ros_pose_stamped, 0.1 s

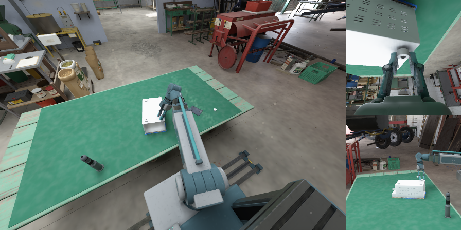R 541 -41 159, -1 50 -87, -100 -1 0, 25. Base. Head -28 50. Camera 23 133 806, 57 -31 -76, -47 -88 0
pose: {position: {x: 0.5405, y: -0.0405, z: 0.1586}, orientation: {x: -0.685, y: 0.681, z: 0.185, w: 0.181}}
gripper: {position: 0.0247}
base: {forward: 0.0000, left: 0.0000, turn_left: 0.000}
head: {pan: -0.493, tilt: 0.865}

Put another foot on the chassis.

pose: {position: {x: 0.5406, y: -0.0364, z: 0.1526}, orientation: {x: -0.684, y: 0.681, z: 0.185, w: 0.182}}
gripper: {position: 0.0182}
